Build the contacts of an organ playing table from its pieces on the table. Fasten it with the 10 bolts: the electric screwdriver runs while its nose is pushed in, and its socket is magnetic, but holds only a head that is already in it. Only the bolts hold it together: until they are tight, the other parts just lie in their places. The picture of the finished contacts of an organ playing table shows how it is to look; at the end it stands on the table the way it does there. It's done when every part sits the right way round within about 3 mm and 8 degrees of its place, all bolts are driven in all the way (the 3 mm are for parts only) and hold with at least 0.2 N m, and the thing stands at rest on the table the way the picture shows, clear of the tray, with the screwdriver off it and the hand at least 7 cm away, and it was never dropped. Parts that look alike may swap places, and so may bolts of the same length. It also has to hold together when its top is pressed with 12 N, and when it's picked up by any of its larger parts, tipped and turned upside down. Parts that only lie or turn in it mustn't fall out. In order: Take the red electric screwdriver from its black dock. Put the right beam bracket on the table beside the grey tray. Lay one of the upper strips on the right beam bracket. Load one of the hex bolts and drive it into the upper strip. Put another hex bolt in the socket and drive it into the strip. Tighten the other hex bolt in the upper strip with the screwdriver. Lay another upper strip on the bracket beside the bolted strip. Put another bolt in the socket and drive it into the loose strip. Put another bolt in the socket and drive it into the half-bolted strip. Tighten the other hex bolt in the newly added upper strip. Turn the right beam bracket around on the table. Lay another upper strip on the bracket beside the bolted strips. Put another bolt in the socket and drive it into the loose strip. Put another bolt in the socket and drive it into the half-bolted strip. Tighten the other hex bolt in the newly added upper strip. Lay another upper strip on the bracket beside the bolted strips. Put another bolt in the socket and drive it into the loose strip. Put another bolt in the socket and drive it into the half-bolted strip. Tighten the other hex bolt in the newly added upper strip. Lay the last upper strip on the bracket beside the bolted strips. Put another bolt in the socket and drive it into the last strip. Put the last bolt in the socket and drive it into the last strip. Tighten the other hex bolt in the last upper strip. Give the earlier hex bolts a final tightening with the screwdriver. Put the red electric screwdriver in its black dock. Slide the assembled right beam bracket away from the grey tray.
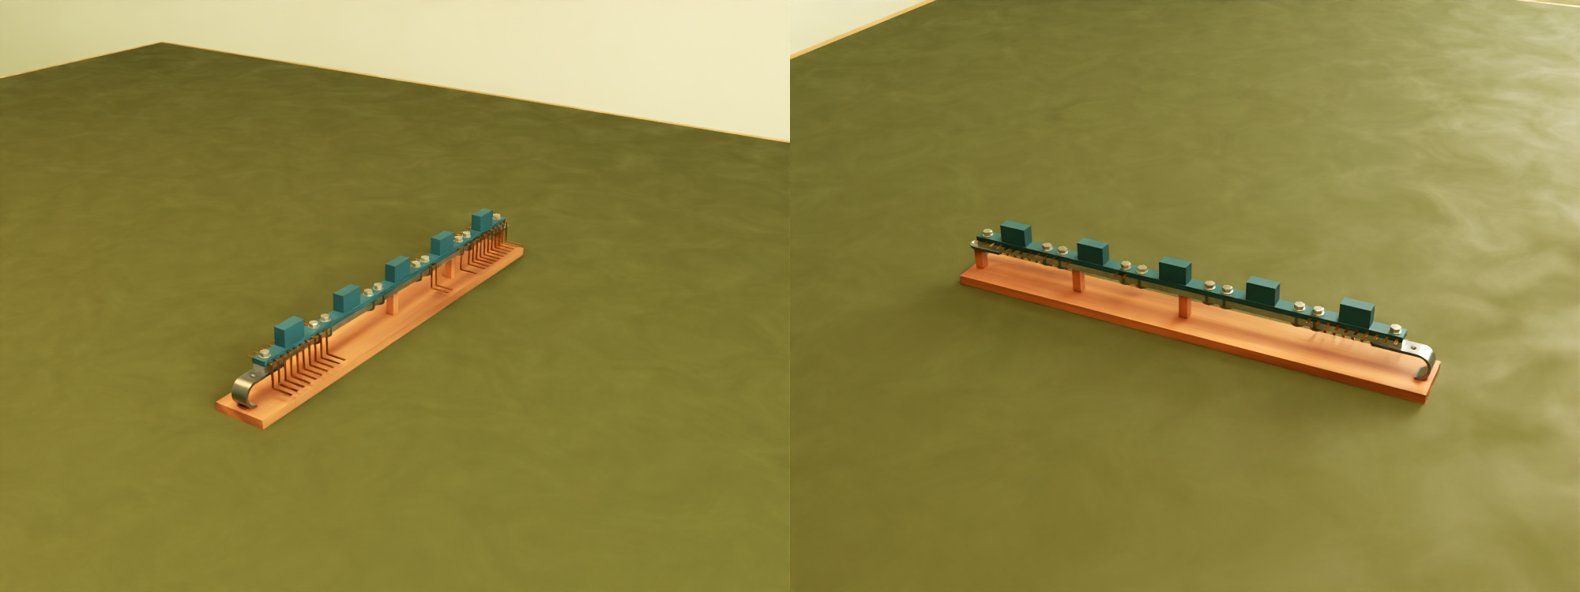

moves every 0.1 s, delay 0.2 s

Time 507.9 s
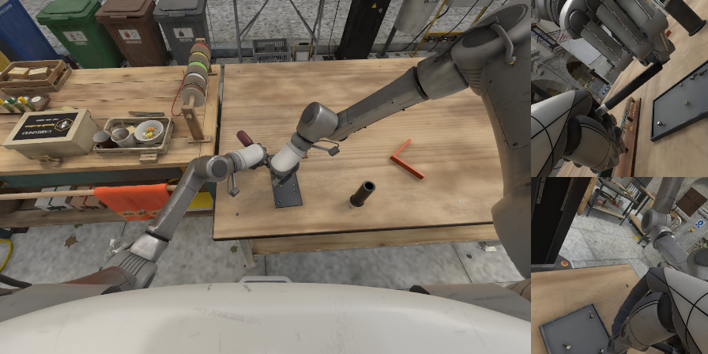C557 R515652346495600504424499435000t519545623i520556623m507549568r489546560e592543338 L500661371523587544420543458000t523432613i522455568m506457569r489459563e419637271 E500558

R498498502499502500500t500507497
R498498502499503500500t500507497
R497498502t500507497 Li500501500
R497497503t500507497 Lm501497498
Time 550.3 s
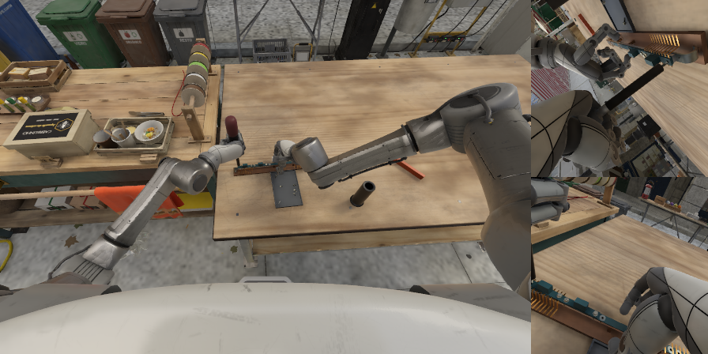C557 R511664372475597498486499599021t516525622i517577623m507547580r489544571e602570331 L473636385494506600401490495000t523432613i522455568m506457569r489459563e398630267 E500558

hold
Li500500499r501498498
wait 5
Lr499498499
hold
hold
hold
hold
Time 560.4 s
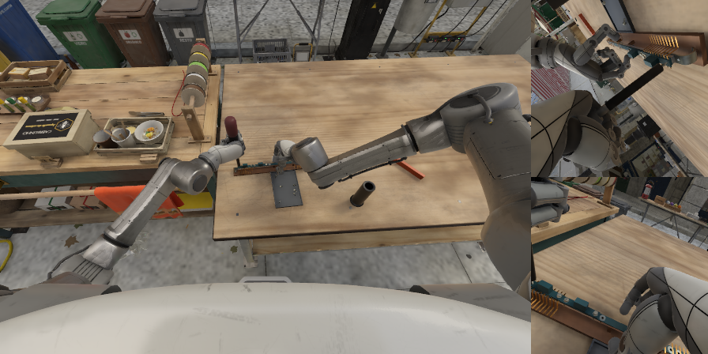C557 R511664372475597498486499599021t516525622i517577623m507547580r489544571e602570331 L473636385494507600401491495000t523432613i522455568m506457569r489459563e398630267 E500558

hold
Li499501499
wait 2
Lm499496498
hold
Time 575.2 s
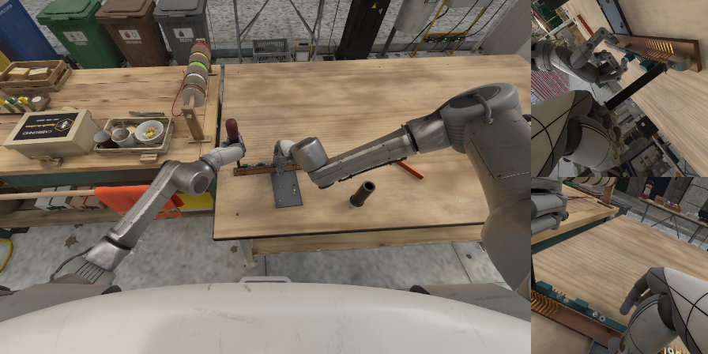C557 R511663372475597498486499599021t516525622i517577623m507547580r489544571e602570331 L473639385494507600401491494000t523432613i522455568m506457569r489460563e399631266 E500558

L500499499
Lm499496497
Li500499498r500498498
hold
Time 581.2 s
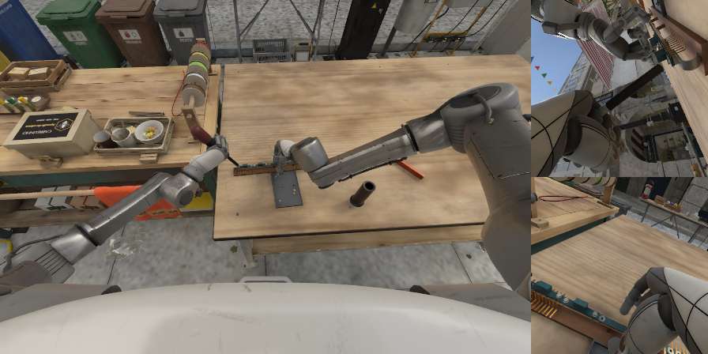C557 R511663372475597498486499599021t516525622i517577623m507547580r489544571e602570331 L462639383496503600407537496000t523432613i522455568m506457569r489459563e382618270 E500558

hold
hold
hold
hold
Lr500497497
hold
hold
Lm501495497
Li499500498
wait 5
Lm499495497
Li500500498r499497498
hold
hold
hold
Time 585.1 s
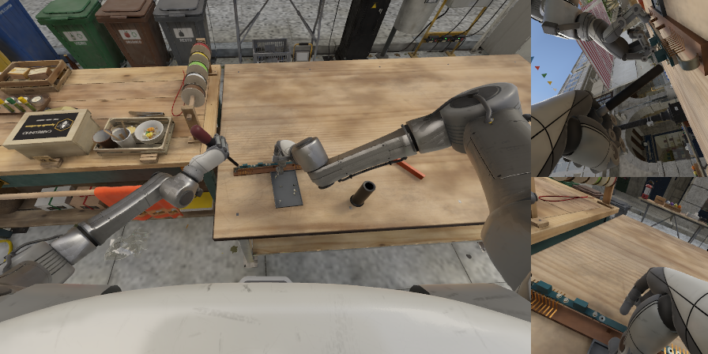C557 R511663372475597498486499599021t516525622i517577623m507547580r489544571e602570331 L462639383496503600407537496000t523432613i522455568m506457569r489459563e382618270 E500558

hold
Lr500497498
hold
hold
hold
Lm501495496
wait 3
Li500500498
hold
hold
L502497499499500501500m499495497r499497498
L505493499499500503500
L510490500499500506500
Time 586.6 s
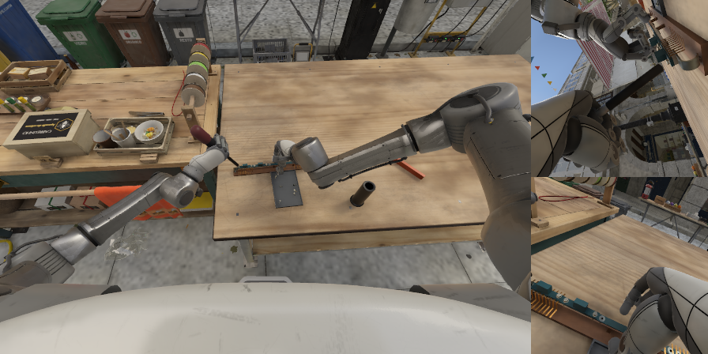C557 R511663372475597498486499599021t516525622i517577623m507547580r489544571e602570331 L462639383496503600407537496000t523432613i522455568m506457569r490459563e382618270 E500558

L516488501498500509500
L521487501498500512500m500495496
L523489501498500513500
L524491501498500512500
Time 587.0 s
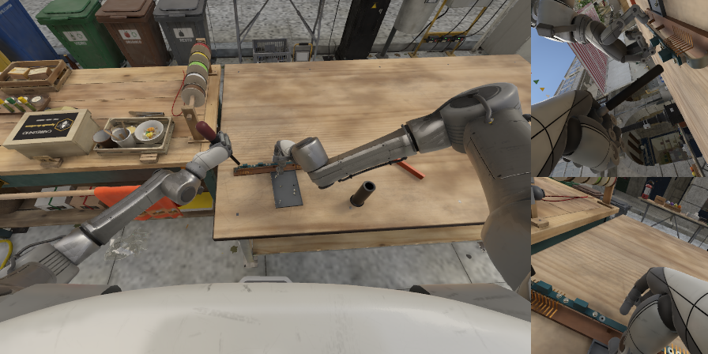C557 R511663372475597498486499599021t516525622i517577623m507547580r489544571e602570331 L466636384496504600404528495000t523432613i522455568m506456569r489459563e384621270 E500558

L525494501497500512500
L525497502497500513500e538521498
L524500502498500513500
L520502502498500511500
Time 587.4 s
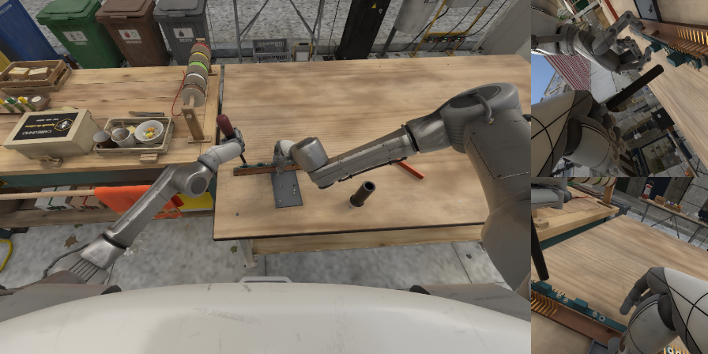C557 R511663372475597498486499599021t516525622i517577623m507547580r489544571e602570331 L475633385495505600401509495000t523432613i522455568m506457569r489459563e398630267 E500558

L514504500497500508500i499500499r500498497
L508504499498500505500
L503503499
L500502499
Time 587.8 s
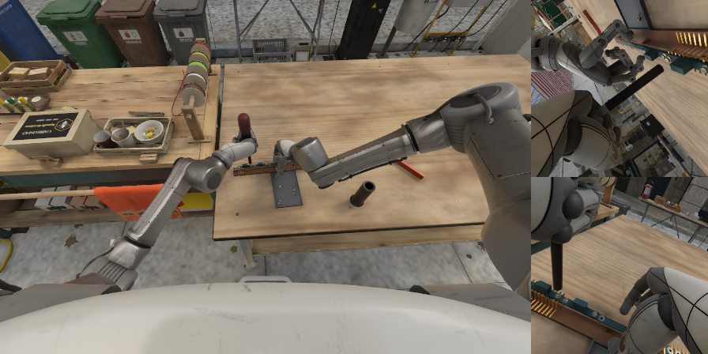C557 R511663372475597498486499599021t516525622i517577623m507547580r489544571e601570331 L483635386494506600400492494000t523432613i522455568m506457569r489459563e410636267 E500558

Lm501495496
L500499499
hold
Lr500497498
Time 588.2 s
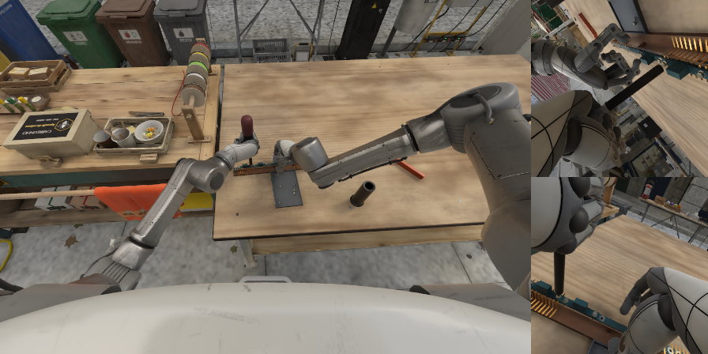C557 R511663372475597498486499599021t516525622i517577623m507547580r489544571e602570331 L484636386494506600401490495000t523432613i522455568m506457569r489460563e411636267 E500558

Lm500495497
hold
Li500500498
hold
hold
hold
Lm499495496
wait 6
Lm500495497
hold
hold
hold
hold
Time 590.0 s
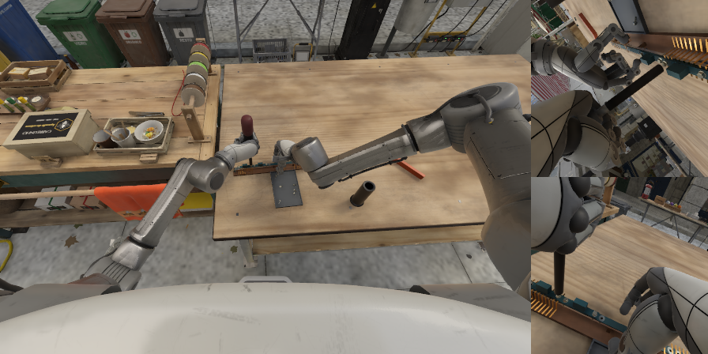C557 R511663372475597498486499599021t516525622i517577623m507547580r489544571e602570331 L484636386494506600401490495000t523432613i522455568m506457569r489459563e411636267 E500558

Li500500499
hold
Lm501495496
Lr499498497
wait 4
Lr500497498
Lm499495497
hold
hold
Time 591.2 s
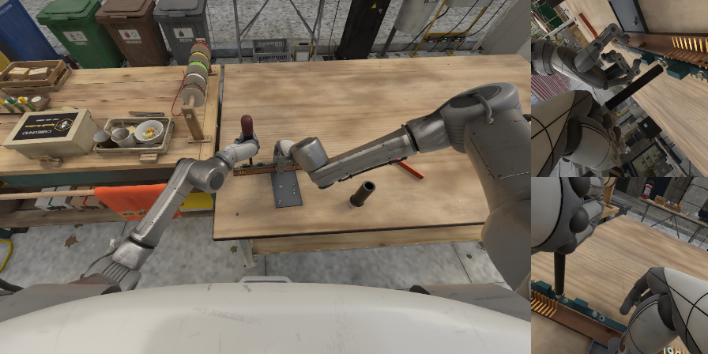C557 R511663372475597498486499599021t516525622i517577623m507547580r489544571e602570331 L484636386494506600401490495000t523432613i522455568m506457569r489459563e411636267 E500558

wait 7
Lm501495496
hold
hold
hold
hold
hold
hold
Lm499495496
hold
hold
hold
hold
hold
Li500500498
hold
hold
hold
hold
Lm501495496
hold
hold
hold
hold
Lm500494497
hold
hold
Lm499495496
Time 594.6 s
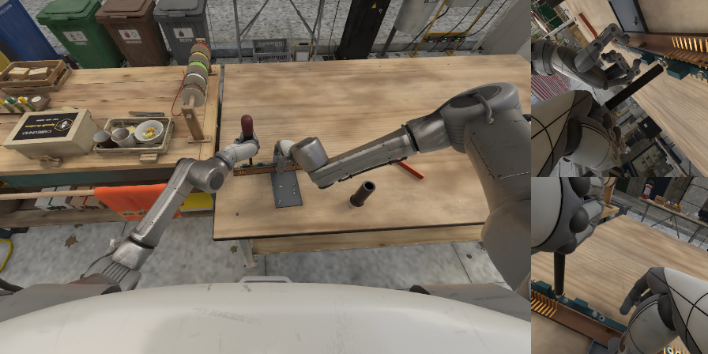C557 R511663372475597498486499599021t516525622i517577623m507547580r489544571e602570331 L484636386494506600401490495000t523432613i522455568m506457569r489459563e411636267 E500558

hold
Li499500499
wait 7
Lm501495496
L500499499i500499498
L500500499499500499500
L500500498
L499500498
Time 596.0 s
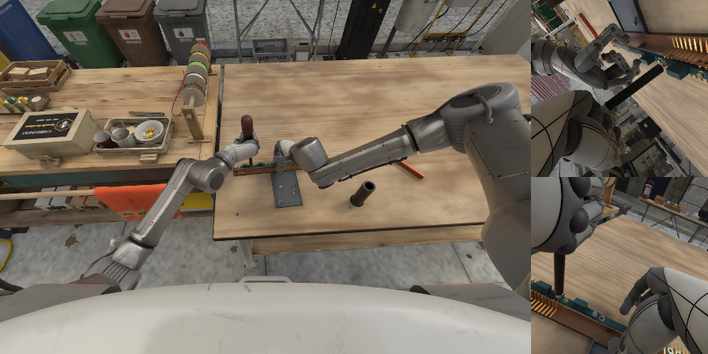C557 R511663372475597498486499599021t516525622i517577623m507547580r489544571e602570331 L484636386494507600401491495000t523432613i522455568m506457569r489459563e411636267 E500558

Li500500499
L500499499
Lr500498497
Lm499495497
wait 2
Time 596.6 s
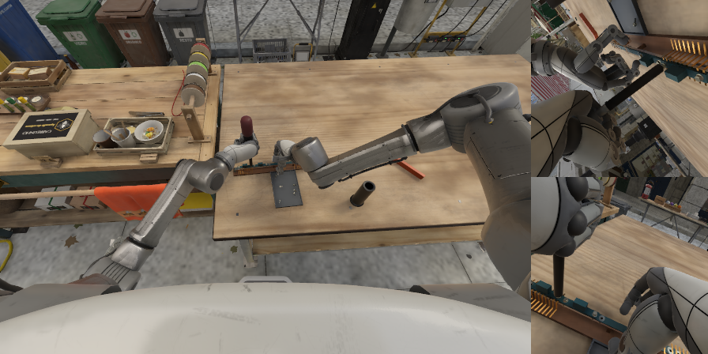C557 R511663372475597498486499599021t516525622i517577623m507547580r489544571e602570331 L484637386494507600401491495000t523432613i522455568m506457569r489459563e411636267 E500558

hold
hold
Lr500497498
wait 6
Lm501495496
hold
hold
hold
hold
hold
Li500500498
Lm499495496r499498498
hold
hold
hold
hold
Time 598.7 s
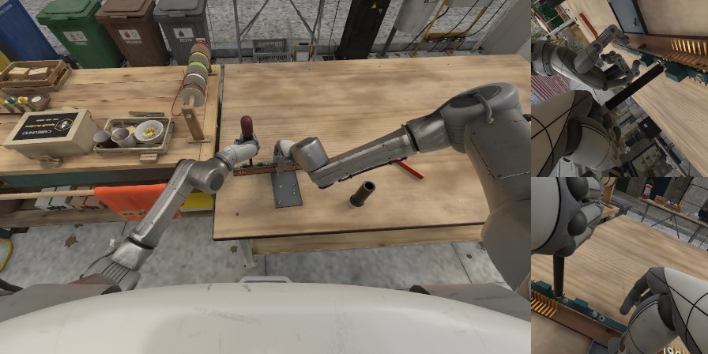C557 R511663372475597498486499599021t516525622i517577623m507547580r489544571e602570331 L484637386494507600401491495000t523432613i522455568m506457569r489459563e411636267 E500558

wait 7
Lm501495496
Lr500497497
Li500500499
hold
hold
hold
hold
Lm499494497
hold
hold
hold
hold
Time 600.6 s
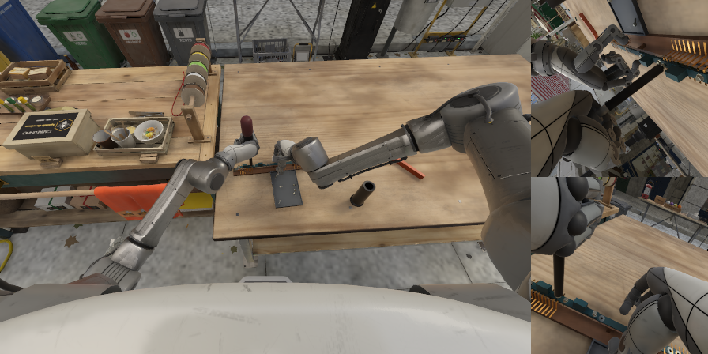C557 R511663372475597498486499599021t516525622i517577623m507547580r489544571e602570331 L484637386494507600401491495000t523432613i522455568m506456569r489459563e411636267 E500558

Li499500499
Lm500495496
hold
hold
Lr500498498
hold
hold
Li500500498
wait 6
Lm501495496
Lr500497498
hold
hold
hold
hold
Lm499495496
hold
hold
Li500500499
hold
hold
hold
hold
Lr499498497
hold
hold
hold
Lm500494497
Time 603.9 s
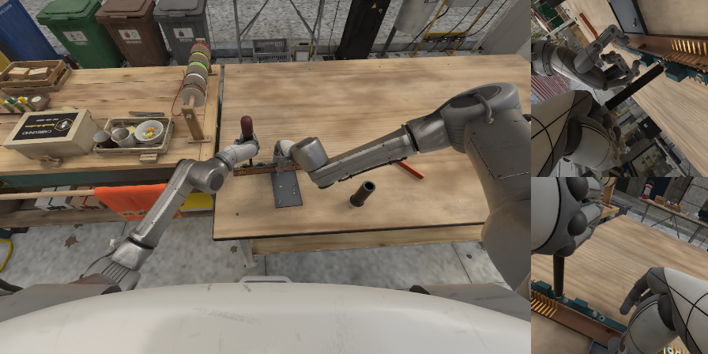C557 R511663372475597498486499599021t516525622i517577623m507547580r489544571e602570331 L484637386494507600401491495000t523432613i522455568m506457569r489460563e411636267 E500558

Lr500497498
L500499499
L500500499500501500500
hold
L500500499
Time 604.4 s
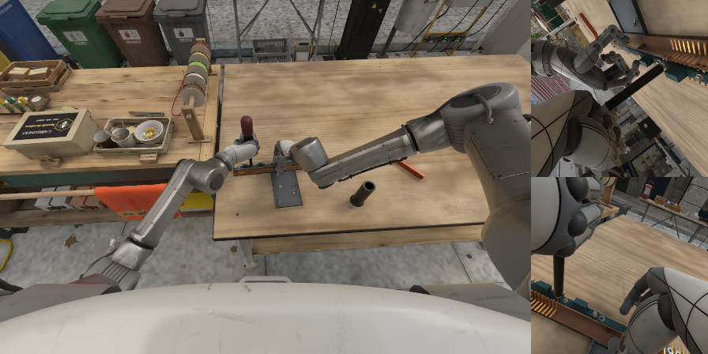C557 R511663372475597498486499599021t516525622i517577623m507547580r489544571e602570331 L484637386494507600401491495000t523432613i522455568m506456569r489459563e411636267 E500558

L500500499499500499500
hold
L500500498m501495496
L500501498
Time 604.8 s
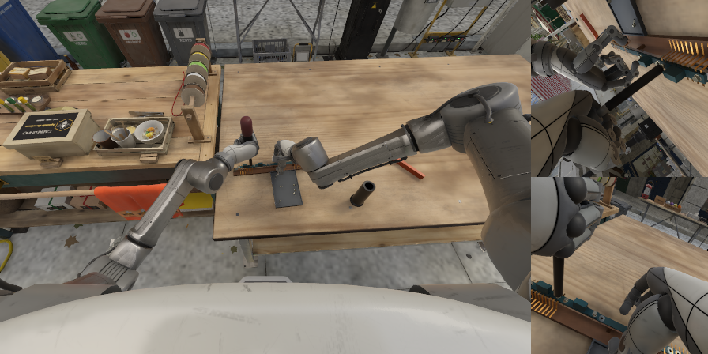C557 R511663372475597498486499599021t516525622i517577623m507547580r489544571e602570331 L484637386495507600400492495000t523432613i522455568m506456569r489459563e410636267 E500558

hold
L500501499
Lm500495496
L500501499
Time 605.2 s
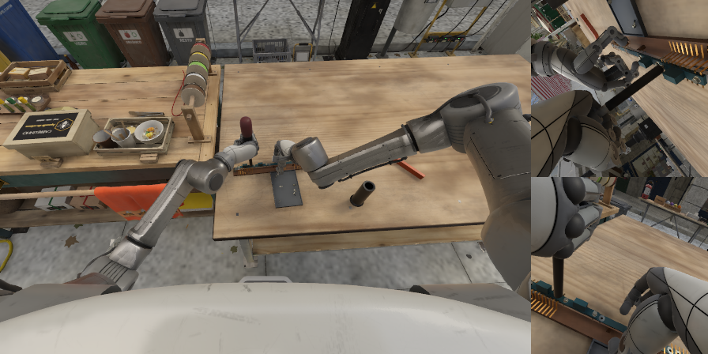C557 R511663372475597498486499599021t516525622i517577623m507547580r489544571e601570331 L484637386495507600400492495000t523432613i522455568m506456569r489459563e409636267 E500558

Li500500498
R500499499 L501500499
hold
L500501499m499495496
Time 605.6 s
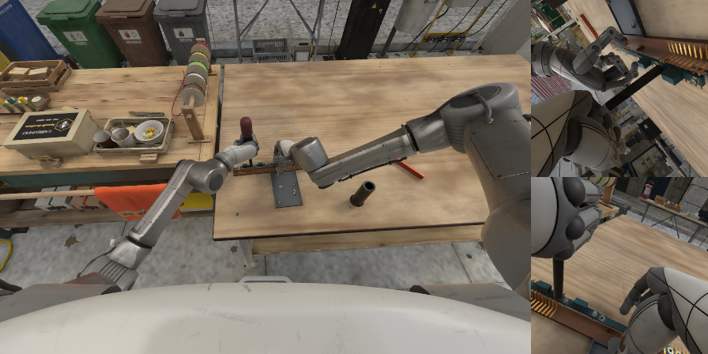C557 R511663372475597498486499599021t516525622i517577623m507547580r489544571e601570331 L484638386495507600400492495000t523432613i522455568m506457569r489459563e409636267 E500558

hold
L500501498
hold
hold
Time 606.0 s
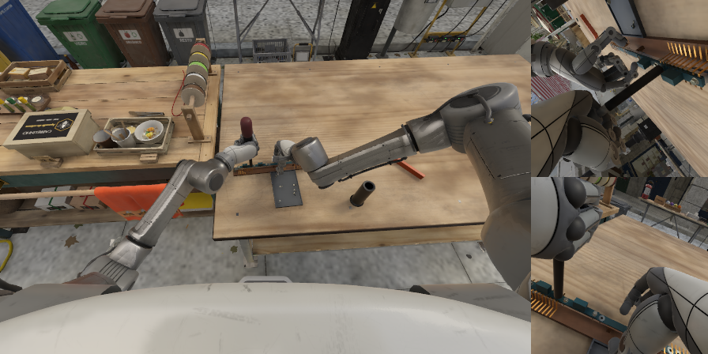C557 R511663372475597498486499599021t516525622i517577623m507547580r489544571e601570331 L484638386495508600400492495000t523432613i522455568m505457569r489459563e409636268 E500558

hold
hold
L500501499m501495496
hold
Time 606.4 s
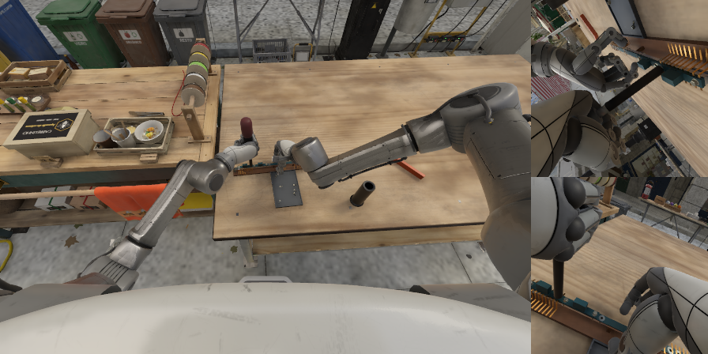C557 R511663372475597498486499599021t516525622i517577623m507547580r489544571e601570331 L484638386495508600400492495000t523432613i522455568m505457569r489459563e409636267 E500558

Lr500498497
hold
hold
hold
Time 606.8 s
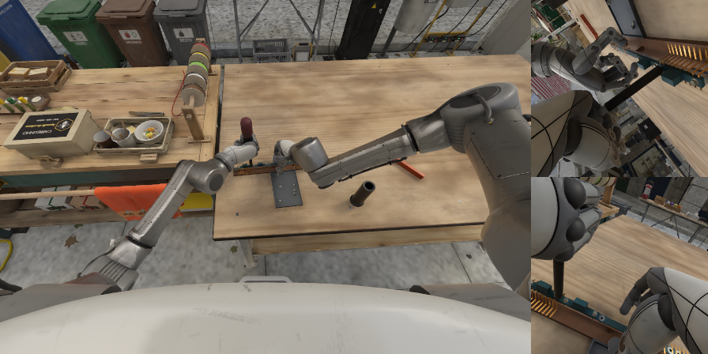C557 R511663372475597498486499599021t516525622i517577623m507547580r489544571e601570331 L484638386495508600400492495000t523432613i522455568m506457569r489459563e409636267 E500558

hold
hold
hold
Lm500494496r500497498
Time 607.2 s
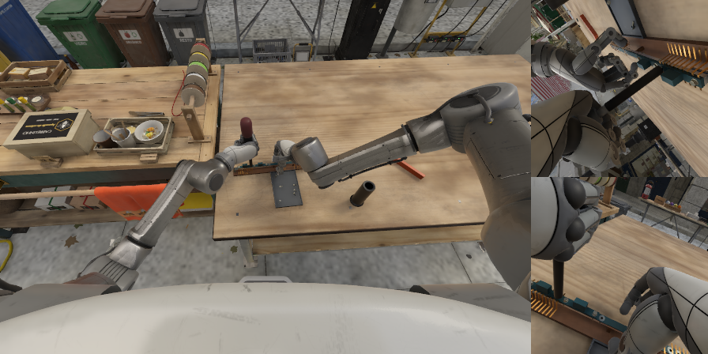C557 R511663372475597498486499599021t516525622i517577623m507547580r489544571e601570331 L484638386495508600400492496000t523432613i522455568m506457569r489460563e409636267 E500558

hold
hold
hold
hold
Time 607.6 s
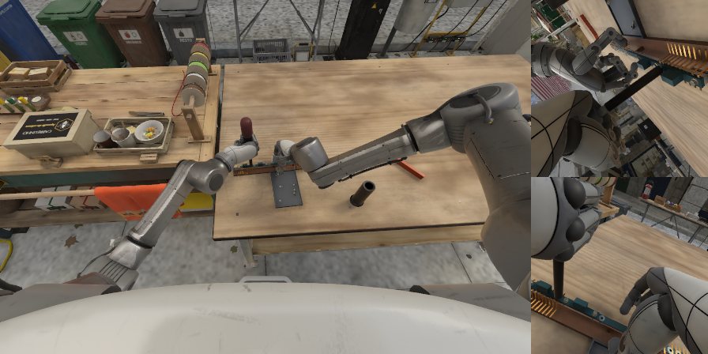C557 R511663372475597498486499599021t516525622i517577623m507547580r489544571e601570331 L484638386495508600400492496000t523432613i522455568m506457569r489459563e409636268 E500558

hold
Li499500499m499494496
hold
hold
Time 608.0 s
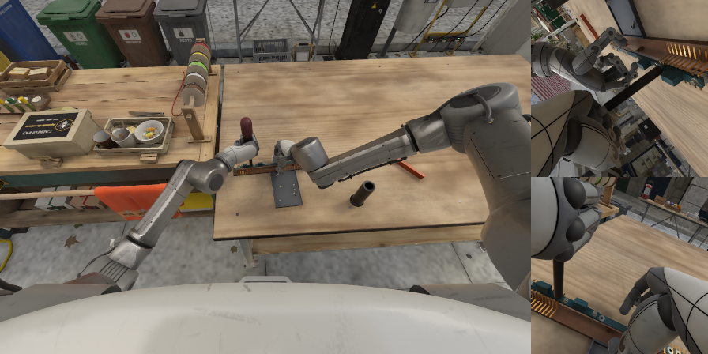C557 R511663372475597498486499599021t516525622i517577623m507547580r489544571e601570331 L484638386495508600400492496000t523432613i522455568m506457569r489459563e409636267 E500558

hold
hold
hold
Lm501494496
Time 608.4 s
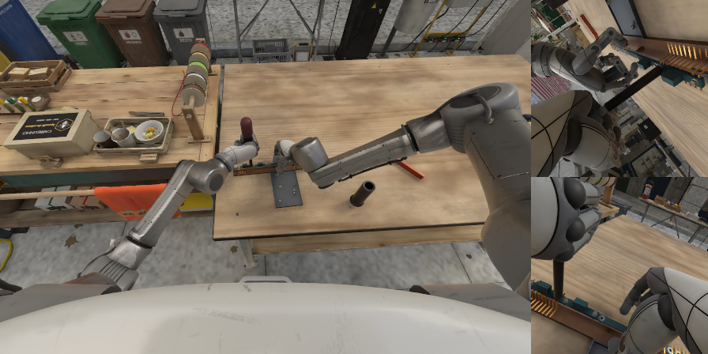C557 R511663372475597498486499599021t516525622i517577623m507547580r489544571e601570331 L484638386495508600400492495000t523432613i522455568m505457569r489459563e409636267 E500558

Li500500499
hold
hold
hold
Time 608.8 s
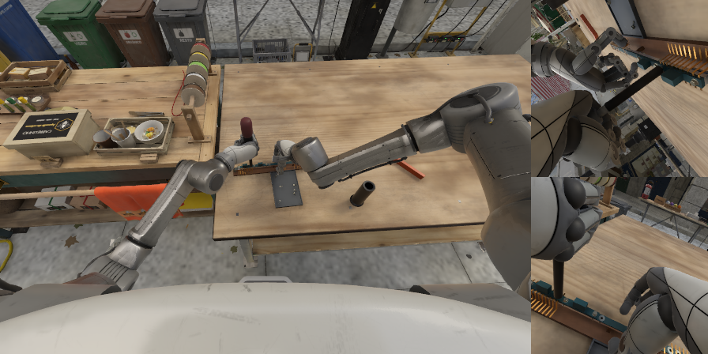C557 R511663372475597498486499599021t516525622i517577623m507547580r489544571e601570331 L484638386495508600400492495000t523432613i522455568m506457569r489459563e409636267 E500558

Li500500498
hold
hold
hold
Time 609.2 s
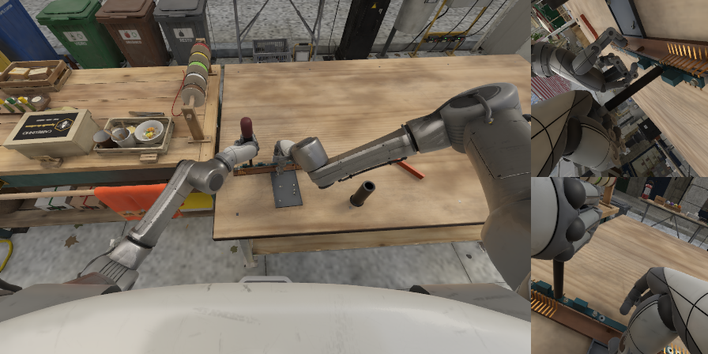C557 R511663372475597498486499599021t516525622i517577623m507547580r489544571e601570331 L484638386495508600400492496000t523432613i522455568m506457569r489459563e409636267 E500558

hold
hold
Lr499498498
hold
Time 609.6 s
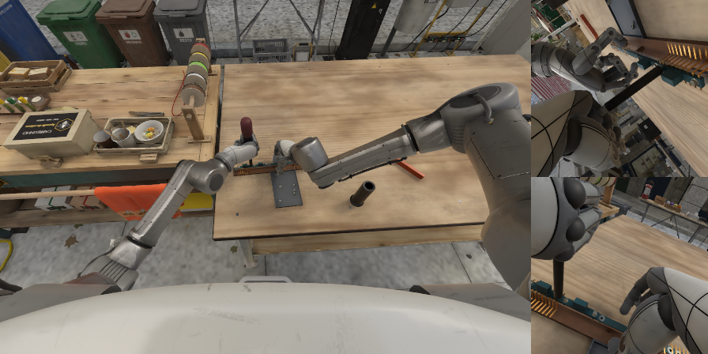C557 R511663372475597498486499599021t516525622i517577623m507547580r489544571e601570331 L484638386495508600400492496000t523432613i522455568m506457569r489459563e409636267 E500558

hold
hold
hold
hold
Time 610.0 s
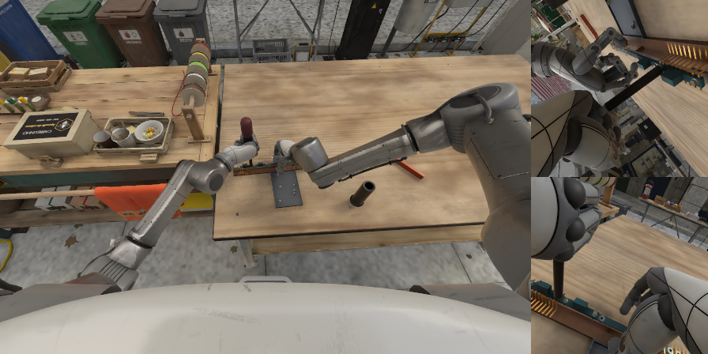C557 R511663372475597498486499599021t516525622i517577623m507547580r489544571e601570331 L484638386495508600400492495000t523432613i522455568m506457569r489459563e409636267 E500558

Li501500499
Lm499495496r500497498
hold
hold
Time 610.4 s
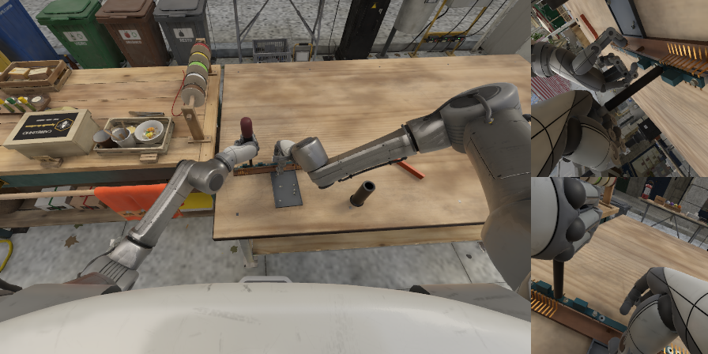C557 R511663372475597498486499599021t516525622i517577623m507547580r489544571e601570331 L484638386495508600400492495000t523432613i523455568m506457569r489459563e409636267 E500558

Li499500498
Lr501498498
hold
Lm501494496
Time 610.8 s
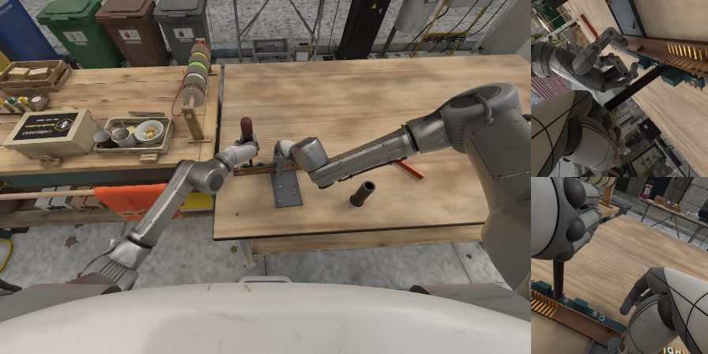C557 R511663372475597498486499599021t516525622i517577623m507547580r489544571e601570331 L484638386495508600400492495000t523432613i523455568m505457569r489459563e409636267 E500558

hold
hold
L500502499
Li500500499r499498498
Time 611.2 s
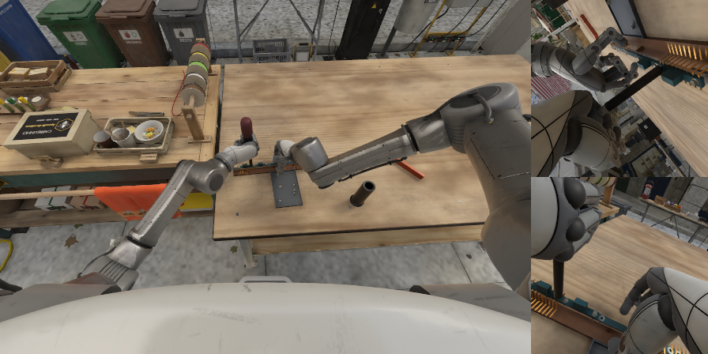C557 R511663372475597498486499599021t516525622i517577623m507547580r489544571e601570331 L484638386495508600400492495000t523432613i522455568m506457569r490459563e409636267 E500558

L500502498
L500502498
L500503499
L500503499
